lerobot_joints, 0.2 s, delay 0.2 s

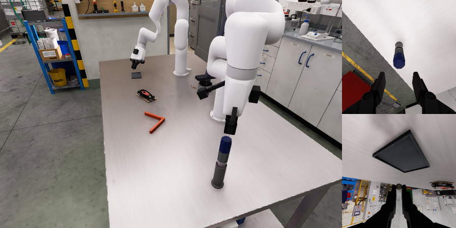R joints -25 0 -7 152 73 46 -140, 429 -416 82, 49 51 -71, -72 69 0, 11. L joints -23 -3 -35 109 -2 74 88, 303 728 296, 0 0 -100, -58 -82 0, 54. Camera 621 1123 645, -26 -79 -56, -95 31 0
{"right_j1.pos": -24.8, "right_j2.pos": -0.4, "right_j3.pos": -6.7, "right_j4.pos": 151.9, "right_j5.pos": 73.2, "right_j6.pos": 46.2, "right_j7.pos": -139.8, "right_grip.pos": 12, "left_j1.pos": -22.5, "left_j2.pos": -3.3, "left_j3.pos": -35.1, "left_j4.pos": 108.8, "left_j5.pos": -2.1, "left_j6.pos": 73.8, "left_j7.pos": 87.9, "left_grip.pos": 61}

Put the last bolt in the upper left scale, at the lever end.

{"right_j1.pos": -23.8, "right_j2.pos": -1.1, "right_j3.pos": -5.6, "right_j4.pos": 151.8, "right_j5.pos": 72.1, "right_j6.pos": 45.7, "right_j7.pos": -131.4, "right_grip.pos": 0, "left_j1.pos": -22.5, "left_j2.pos": -3.3, "left_j3.pos": -35.1, "left_j4.pos": 108.8, "left_j5.pos": -2.1, "left_j6.pos": 73.8, "left_j7.pos": 87.9, "left_grip.pos": 61}
